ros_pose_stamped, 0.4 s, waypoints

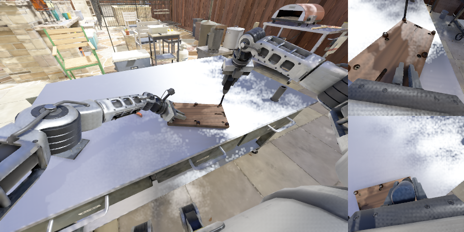R 542 -444 174, 30 -14 -94, -41 -91 0, 34. L 509 -195 43, -3 -79 -62, -100 4 0, 14. Base. Head -18 45. Camera 117 -24 467, 68 -21 -71, -30 -95 0
right_pose: {position: {x: 0.5423, y: -0.4444, z: 0.1738}, orientation: {x: 0.964, y: -0.205, z: 0.165, w: 0.036}}
right_gripper: {position: 0.0342}
left_pose: {position: {x: 0.5088, y: -0.1952, z: 0.0428}, orientation: {x: 0.621, y: -0.650, z: 0.304, w: 0.316}}
left_gripper: {position: 0.0138}
base: {forward: 0.0000, left: 0.0000, turn_left: 0.000}
head: {pan: -0.306, tilt: 0.785}

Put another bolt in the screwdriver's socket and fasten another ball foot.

right_pose: {position: {x: 0.5420, y: -0.4448, z: 0.1670}, orientation: {x: 0.965, y: -0.206, z: 0.161, w: 0.034}}
right_gripper: {position: 0.0242}
left_pose: {position: {x: 0.5090, y: -0.1957, z: 0.0421}, orientation: {x: 0.621, y: -0.650, z: 0.304, w: 0.316}}
